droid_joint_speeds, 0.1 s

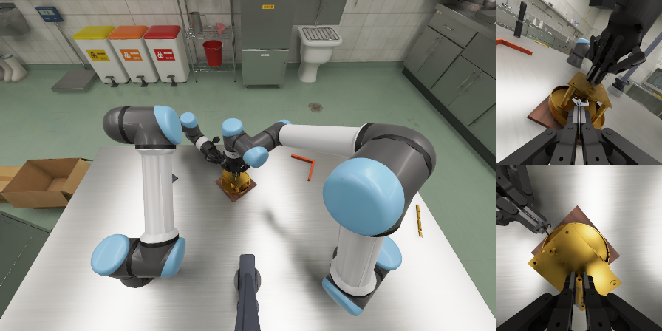R joints 39 20 102 122 90 42, 426 47 111, 0 0 -100, -6 -100 0, 9. L joints 1 49 82 49 46 34, 516 114 64, -72 -69 -11, -65 60 47, 1. Camera -86 -1 856, 60 -1 -80, -2 -100 0

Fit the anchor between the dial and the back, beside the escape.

[0.00, 0.00, 0.00, 0.00, 0.00, 0.00, 1.00, 0.06, -0.05, 0.14, 0.10, -0.06, 0.01, 1.00]
